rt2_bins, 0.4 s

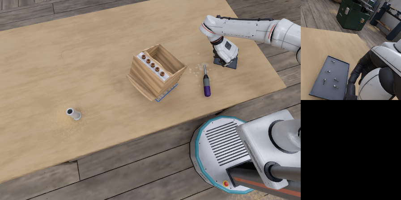R 588 79 46, 5 -16 -99, -72 -69 8, 0, tips 25 55 151, 28 72 152, 9 61 100, -14 57 89, -30 56 81. Base. Camera 198 706 838, 32 -14 -94, -32 -95 3

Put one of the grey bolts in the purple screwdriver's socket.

0 131 124 116 127 128 126 255 127 124 131 126 137 132 128 128 131 128 128 131 128 127 132 128 128 128
